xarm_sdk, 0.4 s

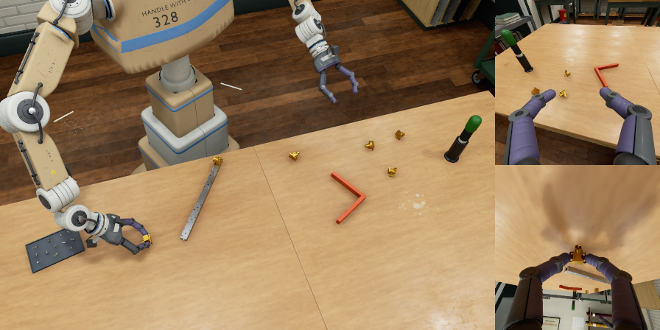R 411 -433 22, 29 53 -80, -91 41 -6, 22, tips 0 -19 146, 0 20 146. L 499 297 187, 87 -16 -47, -18 -98 0, 70, tips 0 44 146, 0 -43 147. Base. Camera 1005 -580 1131, -43 40 -81, 67 74 1
right.set_servo_cartesian([411.5, -433.5, 22.4, -175.3, 36.8, -111.3])
right.set_gripper_position(151)
right.move_thumb(0.0, -19.3, 145.5)
right.move_index(0.0, 19.7, 146.2)
left.set_servo_cartesian([498.9, 297.0, 187.5, -179.6, -62.1, -10.7])
left.set_gripper_position(471)
left.move_thumb(0.0, 43.5, 145.8)
left.move_index(0.0, -43.0, 146.6)
base.move(0.0, 0.0, 0.0)

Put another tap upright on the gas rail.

right.set_gripper_position(0)
right.move_thumb(0.0, -8.6, 142.0)
right.move_index(0.0, 4.2, 140.6)
left.set_gripper_position(475)
left.move_thumb(0.0, 43.9, 145.8)
left.move_index(0.0, -43.3, 146.6)
